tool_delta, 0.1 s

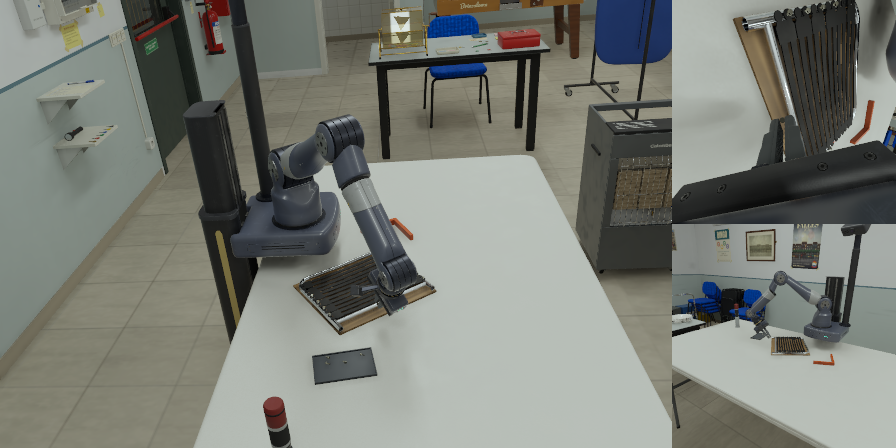R 24 921 1249, -18 78 60, -42 -62 67, 6. Base. Camera 986, -5 48 88, 100 10 0

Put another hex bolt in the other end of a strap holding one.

R470525523501519511494 B500500500
